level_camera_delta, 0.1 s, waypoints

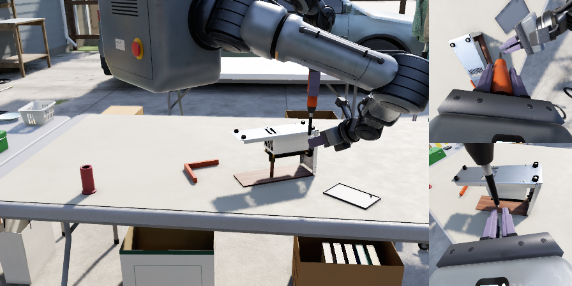R 301 469 1224, -52 49 70, 80 0 60, 12. L 289 310 1240, -2 100 0, -14 0 -99, 35. Base. Camera 642, -1 36 93, 100 2 0

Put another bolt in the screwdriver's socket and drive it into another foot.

R515505475500500500500 L499497500500499500490 B500500500
